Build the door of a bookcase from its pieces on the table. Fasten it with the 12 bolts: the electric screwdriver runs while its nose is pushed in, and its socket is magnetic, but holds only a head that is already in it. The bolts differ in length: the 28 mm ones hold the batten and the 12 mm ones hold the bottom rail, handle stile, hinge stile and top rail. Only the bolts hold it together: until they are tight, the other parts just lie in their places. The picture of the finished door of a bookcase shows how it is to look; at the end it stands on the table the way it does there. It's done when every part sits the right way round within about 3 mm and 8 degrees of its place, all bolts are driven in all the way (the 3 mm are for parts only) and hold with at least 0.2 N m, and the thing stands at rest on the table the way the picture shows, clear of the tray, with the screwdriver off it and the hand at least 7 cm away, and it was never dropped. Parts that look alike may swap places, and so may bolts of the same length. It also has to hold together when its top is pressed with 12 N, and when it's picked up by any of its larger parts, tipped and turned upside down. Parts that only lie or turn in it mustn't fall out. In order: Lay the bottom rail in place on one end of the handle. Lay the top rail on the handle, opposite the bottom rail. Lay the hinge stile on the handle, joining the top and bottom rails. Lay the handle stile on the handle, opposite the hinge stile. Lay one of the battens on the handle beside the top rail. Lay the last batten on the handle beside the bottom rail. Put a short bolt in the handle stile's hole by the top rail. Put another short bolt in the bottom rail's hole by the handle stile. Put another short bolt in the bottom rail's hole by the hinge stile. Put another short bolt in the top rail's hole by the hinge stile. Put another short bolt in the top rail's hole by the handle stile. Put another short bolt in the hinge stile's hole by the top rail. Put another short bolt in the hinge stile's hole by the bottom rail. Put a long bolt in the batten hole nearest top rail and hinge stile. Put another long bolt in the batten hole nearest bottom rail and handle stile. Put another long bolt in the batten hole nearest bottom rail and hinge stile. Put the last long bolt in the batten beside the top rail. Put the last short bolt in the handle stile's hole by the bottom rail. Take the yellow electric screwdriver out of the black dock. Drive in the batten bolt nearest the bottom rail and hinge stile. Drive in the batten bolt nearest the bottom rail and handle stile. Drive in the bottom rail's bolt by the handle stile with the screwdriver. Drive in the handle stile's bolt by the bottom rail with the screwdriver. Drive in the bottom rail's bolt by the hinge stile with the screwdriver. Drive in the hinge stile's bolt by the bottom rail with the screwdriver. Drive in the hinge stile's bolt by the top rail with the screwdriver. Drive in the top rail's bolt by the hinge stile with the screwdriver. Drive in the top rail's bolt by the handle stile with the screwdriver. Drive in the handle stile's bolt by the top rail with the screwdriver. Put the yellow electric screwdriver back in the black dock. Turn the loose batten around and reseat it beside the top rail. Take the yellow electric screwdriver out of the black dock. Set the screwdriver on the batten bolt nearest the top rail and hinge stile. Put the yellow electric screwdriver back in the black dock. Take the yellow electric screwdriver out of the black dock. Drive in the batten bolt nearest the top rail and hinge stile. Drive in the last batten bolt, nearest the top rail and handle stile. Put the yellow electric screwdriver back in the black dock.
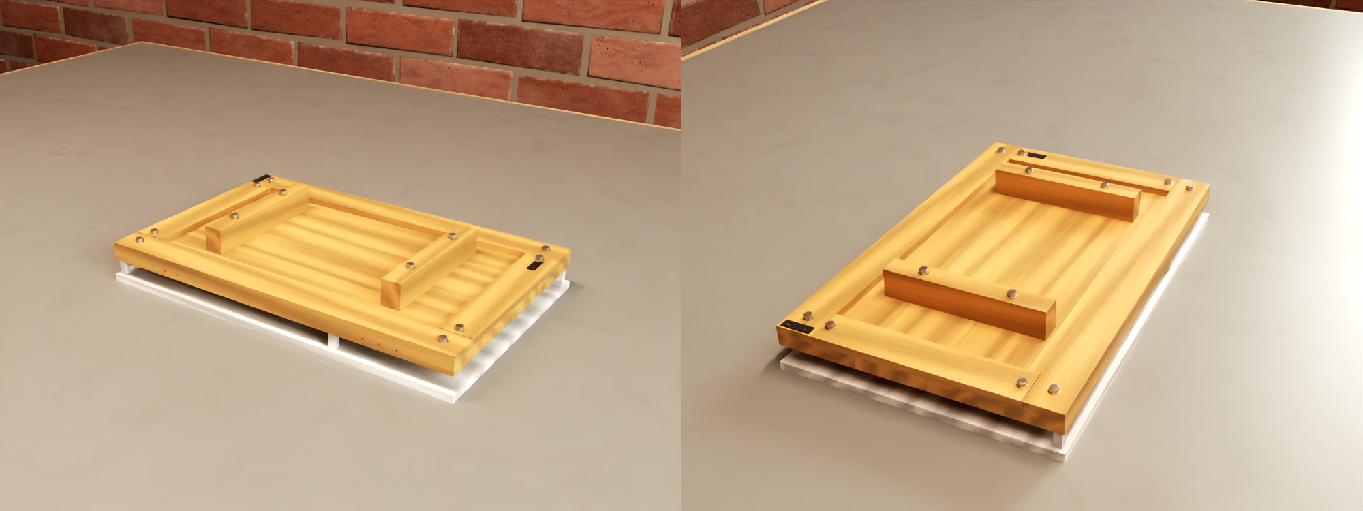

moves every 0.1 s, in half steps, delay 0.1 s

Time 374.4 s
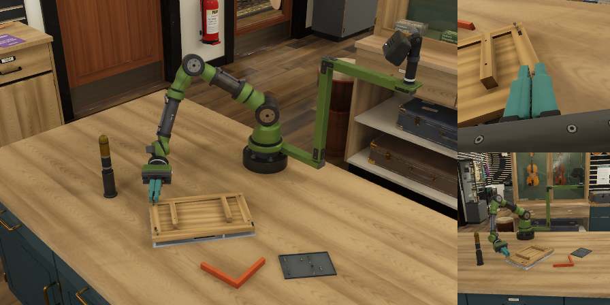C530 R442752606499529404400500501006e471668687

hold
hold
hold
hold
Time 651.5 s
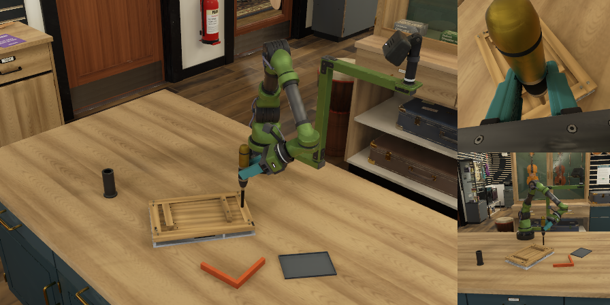C530 R512719599419556516520500598031e538642650

R483502586501508498500
R487504570500508500500
R492502546500506500500
R496500520
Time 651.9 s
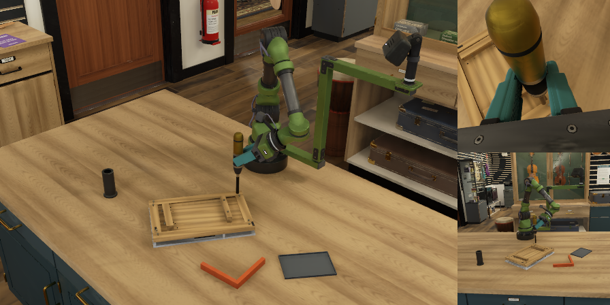C530 R508720617420557520525500597031e537637662

hold
hold
hold
hold
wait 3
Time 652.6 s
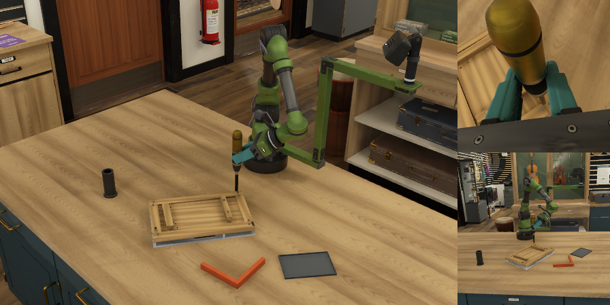C530 R508720620421557521526500597031e537636664

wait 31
R503500499
R506502496
R509502493
R512504492
R510504491
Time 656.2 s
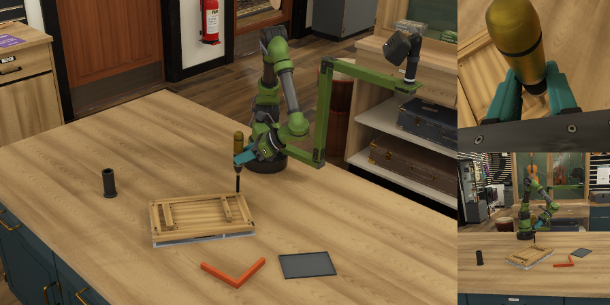C530 R509721619421557522526500596031e537637663

R507504494
hold
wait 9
R501500498
R501502498
